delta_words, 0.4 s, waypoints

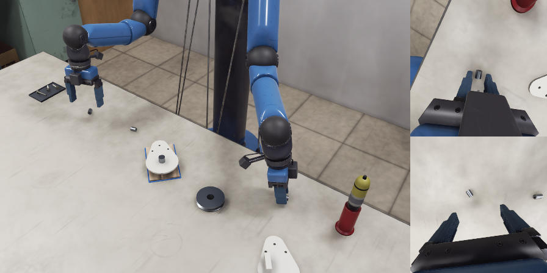R -403 737 1063, -3 100 -9, 96 0 -29, 94. L 217 798 695, 20 98 -5, -26 0 -96, 30. Base. Camera 818, 0 65 76, 100 0 0

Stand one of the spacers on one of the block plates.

R right 0 L down 3 tipaway 0 close 30
